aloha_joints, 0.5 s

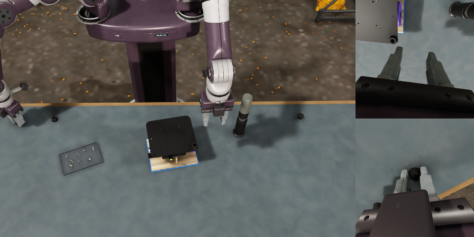R joints 50 65 16 78 0 20 -20, 342 -521 17, 0 0 -100, -51 -86 0, 23. L joints 7 34 19 81 0 44 -1, 514 241 233, 0 0 -100, -9 100 0, 46. Torso joints 764. Base. Camera 1145 117 1101, -59 1 -81, 2 100 -1
[0.117, 0.601, 0.335, 1.419, 0.004, 0.775, -0.026, 0.49, 0.869, 1.139, 0.280, 1.366, 0.003, 0.356, -0.343, 0.24, 0.764, 0.000, 0.000, 0.000]

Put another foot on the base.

[0.357, 0.506, 0.335, 1.487, -0.009, 0.815, -0.154, 0.49, 0.814, 0.926, 0.315, 1.551, 0.003, 0.348, -0.338, 0.21, 0.764, 0.000, 0.000, 0.000]
